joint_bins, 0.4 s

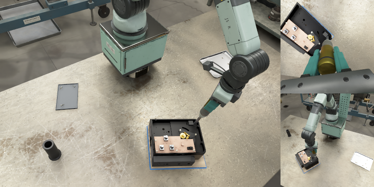R joints -9 38 -9 94 7 56 -24, 492 -5 236, -13 0 -99, -36 93 5, 34. Camera 662 -489 829, -46 40 -80, 57 82 8

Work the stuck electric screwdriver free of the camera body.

123 120 126 143 126 112 131 3
